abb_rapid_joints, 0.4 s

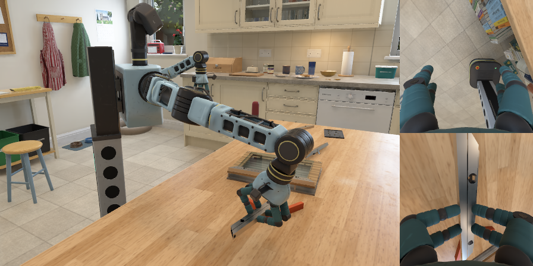R joints 70 91 -89 36 -72 101 7, 198 -704 68, -18 33 -93, -41 83 38, 14, tips 19 -15 108, 19 15 108, -19 15 108, -19 -15 108. L joints 69 60 -49 113 89 -115 139, 426 273 196, -1 0 -100, 0 -100 0, 112, tips 19 66 131, 19 -66 131, -19 -66 131, -19 66 131. Torso joints 602. Base. Camera -171 -1287 485, 34 90 -28, 93 -36 -1
T_ROB_R: MoveAbsJ [70.0,91.3,-89.3,36.0,-71.9,101.1,6.7], vmax, fine, tool0;
T_ROB_R: g_MoveTo 14.1;
T_ROB_R: Set_thumb [18.6,-15.1,107.7];
T_ROB_R: Set_index [18.6,15.2,108.3];
T_ROB_R: Set_middle [-18.6,15.2,108.5];
T_ROB_R: Set_ring [-18.6,-14.9,107.7];
T_ROB_L: MoveAbsJ [68.6,60.5,-48.6,113.4,89.3,-114.7,139.0], vmax, fine, tool0;
T_ROB_L: g_MoveTo 111.7;
T_ROB_L: Set_thumb [18.6,66.1,131.0];
T_ROB_L: Set_index [18.6,-66.1,131.0];
T_ROB_L: Set_middle [-18.6,-66.1,131.0];
T_ROB_L: Set_ring [-18.6,66.1,131.0];
Set_torso [601.8];
Set_base [0.0,0.0,0.0];

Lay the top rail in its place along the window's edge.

T_ROB_R: MoveAbsJ [70.0,91.2,-89.2,36.2,-72.1,101.2,7.0], vmax, fine, tool0;
T_ROB_R: g_MoveTo 0.1;
T_ROB_R: Set_thumb [18.6,-11.5,105.9];
T_ROB_R: Set_index [18.6,5.4,100.4];
T_ROB_R: Set_middle [-18.6,5.3,99.7];
T_ROB_R: Set_ring [-18.6,-8.7,105.2];
T_ROB_L: MoveAbsJ [68.6,60.1,-48.7,112.8,89.0,-114.7,138.8], vmax, fine, tool0;
Set_base [26.9,21.6,3.1];
